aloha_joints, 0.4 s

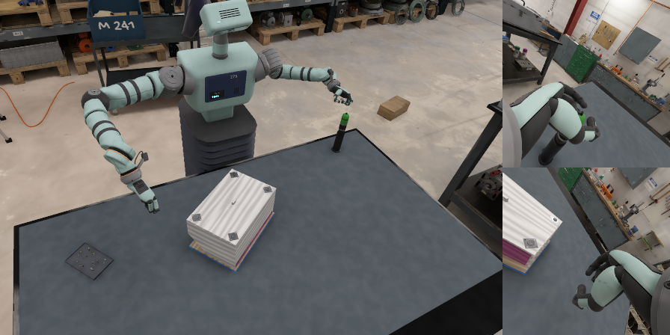R joints 61 90 -56 86 119 -58 5, 540 -439 274, 0 -1 -100, 94 34 0, 12, tips 14 23 91, 14 57 91, 6 37 62. L joints -42 31 56 118 125 -53 47, 249 540 267, 74 -63 -24, -63 -77 11, 12, tips 15 -22 90, 15 -57 92, 6 -36 62. Torso joints 267. Base. Camera 1303 -486 1151, -64 34 -69, 42 90 5
[-0.726, 0.546, 0.970, 2.052, 2.187, -0.918, 0.824, 0.14, 0.015, -0.022, 0.090, 0.015, -0.057, 0.092, 0.006, -0.036, 0.062, 1.059, 1.570, -0.974, 1.505, 2.078, -1.016, 0.086, 0.14, 0.014, 0.023, 0.091, 0.014, 0.057, 0.091, 0.006, 0.037, 0.062, 0.267, 0.000, 0.000, 0.000]

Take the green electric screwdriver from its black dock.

[-0.733, 0.543, 0.970, 2.070, 2.176, -0.908, 0.833, 0.14, 0.015, -0.022, 0.091, 0.015, -0.057, 0.092, 0.006, -0.036, 0.062, 1.051, 1.569, -0.971, 1.492, 2.092, -1.014, 0.066, 0.14, 0.014, 0.023, 0.091, 0.014, 0.057, 0.091, 0.006, 0.037, 0.062, 0.267, 0.000, 0.046, 0.000]
